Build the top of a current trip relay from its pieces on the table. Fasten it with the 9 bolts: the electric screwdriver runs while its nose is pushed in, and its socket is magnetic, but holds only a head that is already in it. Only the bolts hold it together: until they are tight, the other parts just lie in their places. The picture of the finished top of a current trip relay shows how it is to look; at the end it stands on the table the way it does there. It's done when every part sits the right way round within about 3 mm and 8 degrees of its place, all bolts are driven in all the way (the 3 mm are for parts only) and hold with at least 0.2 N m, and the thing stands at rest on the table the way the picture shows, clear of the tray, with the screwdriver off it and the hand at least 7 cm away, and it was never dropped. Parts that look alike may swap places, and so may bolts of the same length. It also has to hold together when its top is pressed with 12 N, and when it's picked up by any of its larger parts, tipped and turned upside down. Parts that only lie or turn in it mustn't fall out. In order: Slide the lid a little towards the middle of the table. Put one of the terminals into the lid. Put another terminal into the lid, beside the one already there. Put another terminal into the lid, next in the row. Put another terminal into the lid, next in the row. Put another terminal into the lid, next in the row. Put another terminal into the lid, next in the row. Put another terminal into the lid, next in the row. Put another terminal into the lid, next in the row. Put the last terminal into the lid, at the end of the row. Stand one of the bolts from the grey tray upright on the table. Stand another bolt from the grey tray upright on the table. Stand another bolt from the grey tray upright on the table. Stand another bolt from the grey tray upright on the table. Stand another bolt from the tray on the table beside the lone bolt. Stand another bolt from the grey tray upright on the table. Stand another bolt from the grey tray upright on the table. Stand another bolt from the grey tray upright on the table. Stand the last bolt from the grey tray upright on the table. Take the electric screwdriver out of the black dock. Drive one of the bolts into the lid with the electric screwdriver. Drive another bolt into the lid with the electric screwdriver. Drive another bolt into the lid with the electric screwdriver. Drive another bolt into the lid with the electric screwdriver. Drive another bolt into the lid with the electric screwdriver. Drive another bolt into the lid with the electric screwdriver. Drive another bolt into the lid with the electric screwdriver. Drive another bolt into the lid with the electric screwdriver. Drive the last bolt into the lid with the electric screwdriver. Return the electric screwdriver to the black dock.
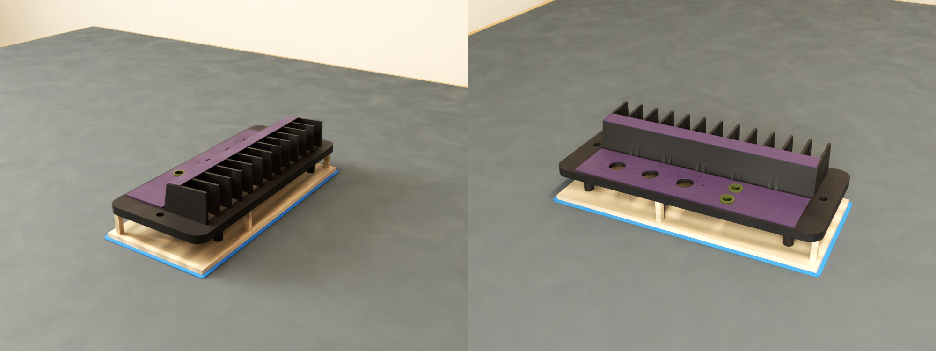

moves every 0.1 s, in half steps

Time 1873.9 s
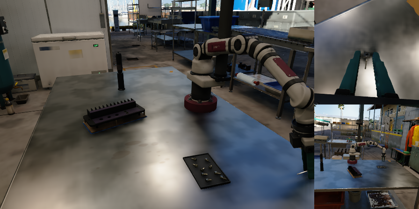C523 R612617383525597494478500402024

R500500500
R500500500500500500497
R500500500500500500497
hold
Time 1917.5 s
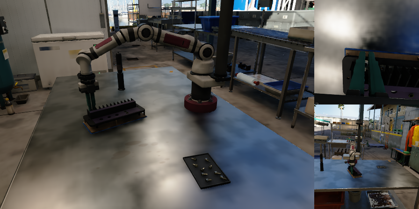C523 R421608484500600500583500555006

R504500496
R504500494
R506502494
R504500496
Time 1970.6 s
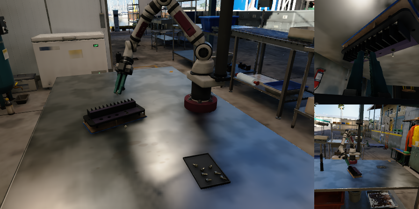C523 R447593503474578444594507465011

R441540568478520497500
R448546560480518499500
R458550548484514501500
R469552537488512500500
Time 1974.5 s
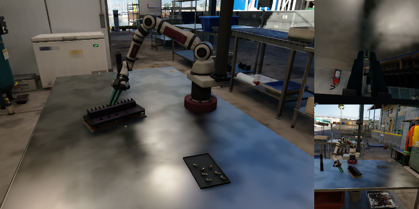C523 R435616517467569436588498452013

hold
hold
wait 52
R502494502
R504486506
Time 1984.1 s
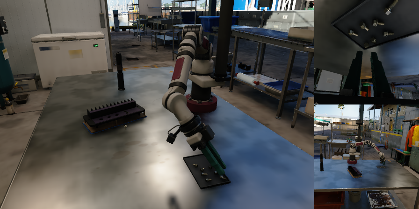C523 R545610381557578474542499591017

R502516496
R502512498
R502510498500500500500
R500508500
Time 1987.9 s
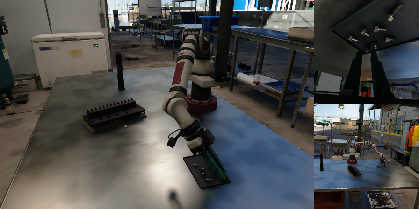C523 R546614380557578474542499591017

R500510500
R500510498
hold
R502504500
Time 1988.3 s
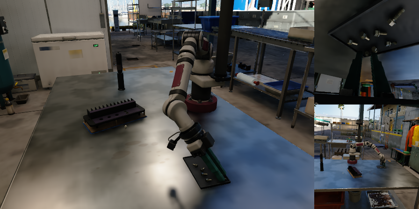C523 R546616380557578474542499591017

hold
R500500500
hold
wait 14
R500500500500500500497
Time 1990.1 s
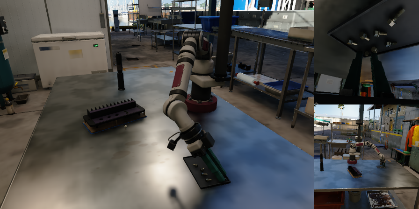C523 R546616380557578474542499591017

hold
R500500500500500500497
hold
R500500500500500500497
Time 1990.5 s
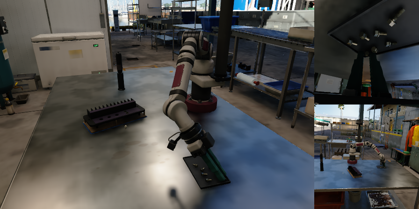C523 R546616380557578474542499591012

hold
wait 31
R500494500
R500486500
R496476502500500502500
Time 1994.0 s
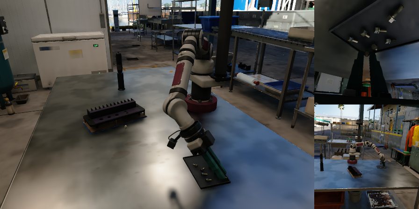C523 R546614380556578474542500591011

R490468508502500504500
R475470523506500512500
R459478540511500518500
R442488554513500524500
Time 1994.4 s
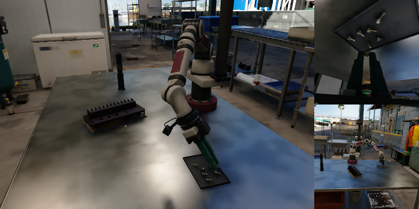C523 R541609385550583477543499590011

R430494563515502529500
R423498569517502533500
R419500573519500535500
R419502573519500535500
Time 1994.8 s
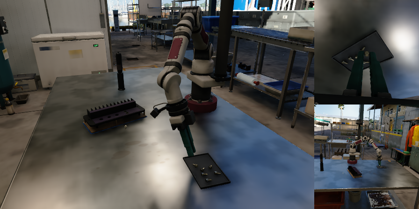C523 R523608401526596487544500590011

R421502573519500535500
R421502573519502537500
R419502573519502537500
R419504573519502537500
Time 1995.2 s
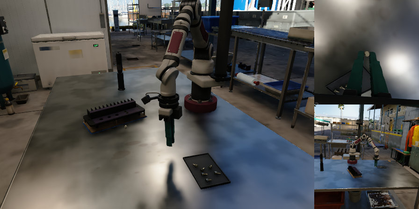C523 R507608416501600499546500589011

R421504573519502537500
R423504573519502537500
R423504573519502537500
R421504573519502535500
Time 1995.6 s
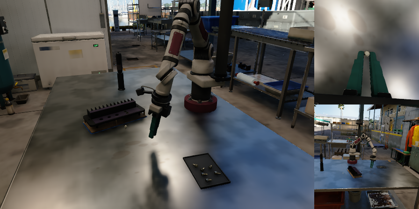C523 R493609430479597511547501588011

R421504573519502535500
R427504569519500533500
R434504561517500531500
R446504548513502526500
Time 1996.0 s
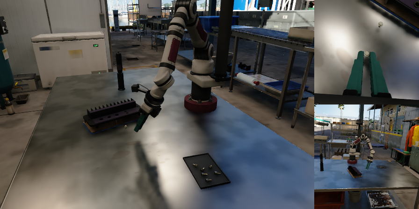C523 R476610445456587523547501588011

R457506538509502520500
R467510529509500516500
R475514523506500512500
R483514515504500508500
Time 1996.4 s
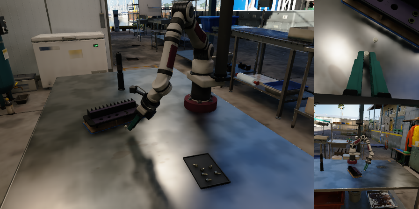C523 R469613451448581527548501588011

R490514508502500506500
R494512504502500504500
R498510502
R500508500
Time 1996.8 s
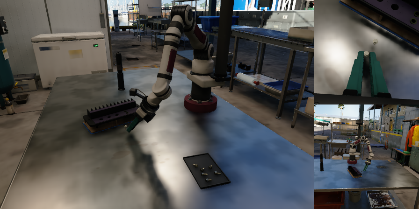C523 R468615452446579529548501588011

R502506500
R502504500
R500504500
hold
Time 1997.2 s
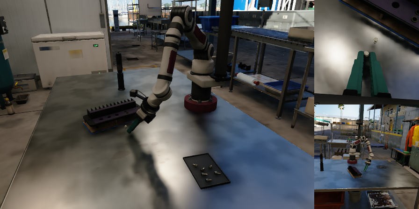C523 R469616452446579528548501588011

R500502500
hold
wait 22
R500500500500500500508
hold
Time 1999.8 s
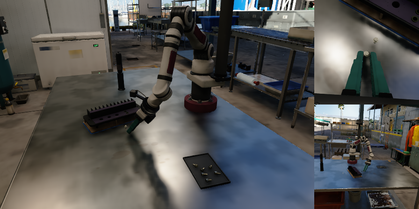C523 R469616452446579528548501588019

hold
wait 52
R502496500
R504490500500500500503
R510480496
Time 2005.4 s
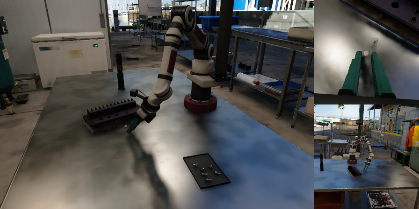C523 R469616452446579528548501588019

R516470489498498498497
R527472477498496490500
R541478464497496484500
R554486454495492478500
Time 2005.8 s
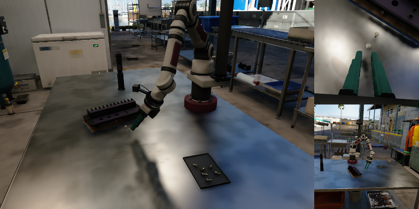C523 R475610447450583526546500589018

R562494446493490472500
R566498439493488466500
R570498435491488464500
R571498433491488464503
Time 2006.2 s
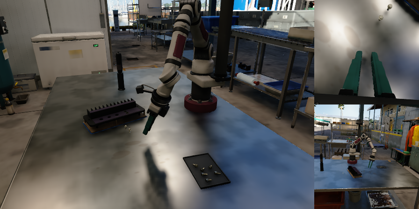C523 R489608435468593518538495592018

R573500433491488464500
R575500431491486464500
R575500431491486464500
R573500431491488464497
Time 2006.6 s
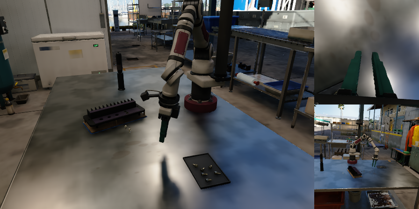C523 R504608420491599511527492596021

R571502431491488464500
R573502431489488464500
R577500433489488464500
R575500433489488462500
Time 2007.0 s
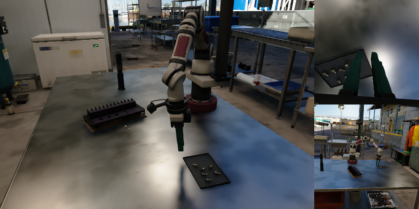C523 R517608408512599505518492598018

R572500435489488464500
R568500439491488466500
R564502443491488468503
R556504452491490472500
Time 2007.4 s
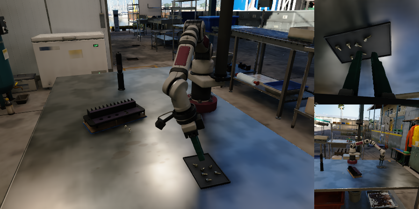C523 R534608393537593502506495600018

R547504460493494478500
R535508469495496482497
R525512475495496486500
R517514481496498492500
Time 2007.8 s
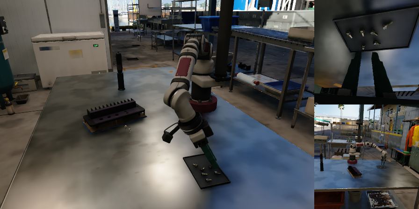C523 R541609387549587501501498600018

R510516490496500496500
R504516494498500498500
R500516498
R500512498
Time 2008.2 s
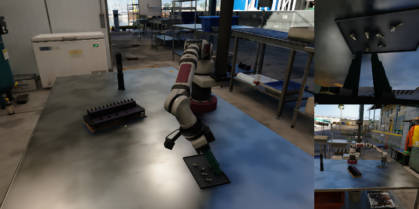C523 R543613385551586500501499600018

R500506500500500500503
hold
R500502500500500500497
hold
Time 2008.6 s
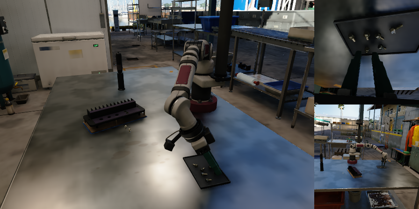C523 R543614385551586500501499600021

hold
hold
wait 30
R500502500
R500506500
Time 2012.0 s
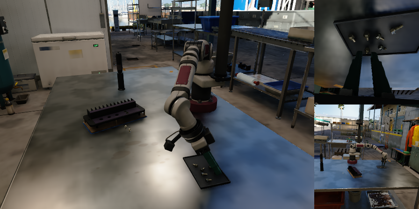C523 R543614385551586500501499600017

R500508500
R498510500
R498508500
R500506500
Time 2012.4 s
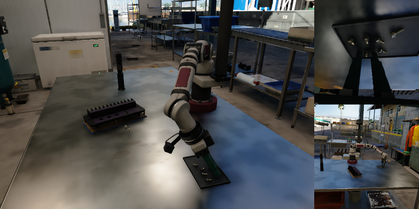C523 R542616385551586500501499600017

hold
hold
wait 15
R500500500500500500497
hold
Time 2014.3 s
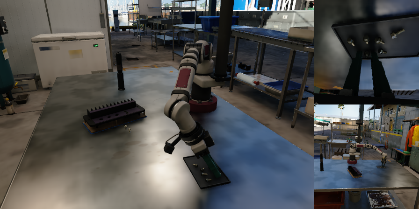C523 R543616385551586500501499600015

hold
R500500500500500500497
hold
R500500500500500500497
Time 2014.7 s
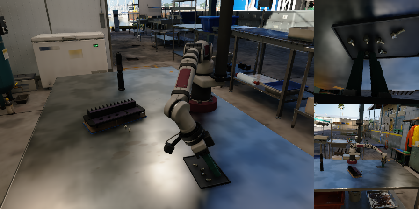C523 R543616385551586500501499600011

hold
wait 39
R500496500
R500490500
R496480504
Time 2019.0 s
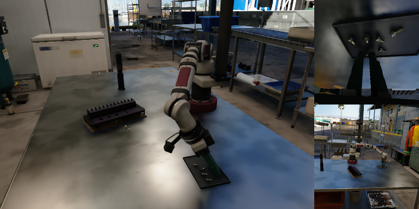C523 R543615385551586500501499600011

R492470508500502504500
R481472519500502510500
R467478535503502518500
R454488552505504528500
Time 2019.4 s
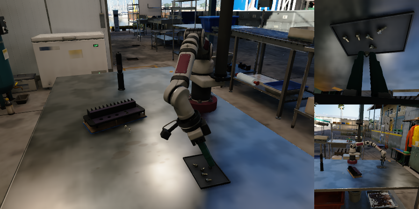C523 R539610389544590500502499600011

R442496564505504534500
R437500570505504536500
R433502573507504538500
R433502573508506540500
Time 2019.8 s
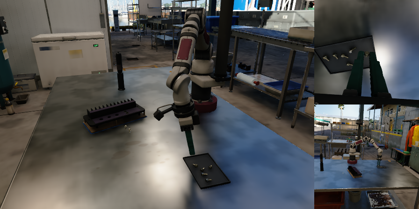C523 R524609406517599501507497600011

R433500571508506540500
R433498571508504540500
R431498571506504540500
R431500569506506540500
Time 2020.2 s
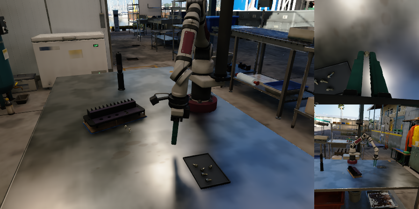C523 R512609419493600504511497599011

R429502571508506540500
R431500573508506540500
R431498571508506540500
R433500571508506540500
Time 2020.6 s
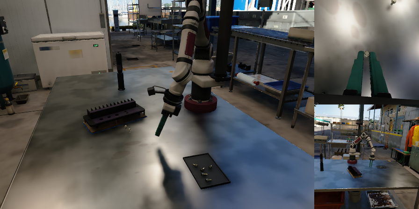C523 R496609436463592509517497598011

R433500571506506540500
R437500566505506538500
R440500560505506536500
R450502552505504532500
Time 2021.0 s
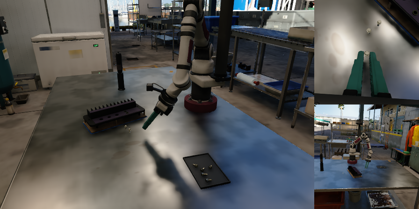C523 R483610450441580514522499598011

R460504542503504526500
R469506533503504520500
R475510525503502516500
R483512519502502512500
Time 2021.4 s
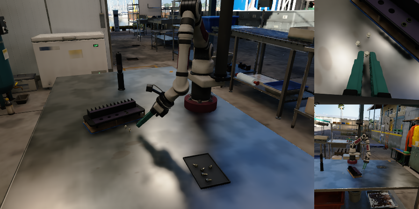C523 R477612456432571516523500597011

R490512510500500508500
R496514506500500504500
R496514502
R498512500
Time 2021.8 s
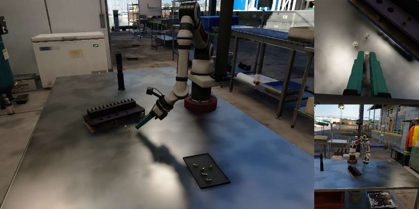C523 R476614457430569516524501597011

R500510500
R500506500
R500504500
hold
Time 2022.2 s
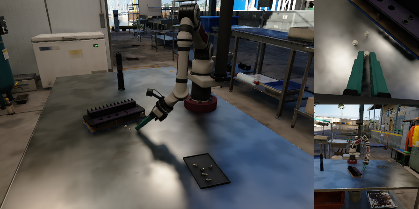C523 R476616457430569516524501597011

R500502500
R500502500
hold
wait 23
R500500500500500500508
